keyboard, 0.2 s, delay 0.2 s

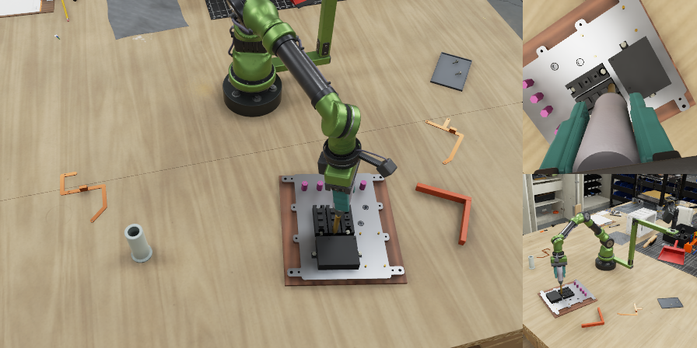R 176 852 593, 16 99 -4, -34 1 -94, 39. Camera 1033, 0 79 61, 100 0 0

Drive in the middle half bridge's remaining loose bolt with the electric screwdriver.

> f4 w1 x9
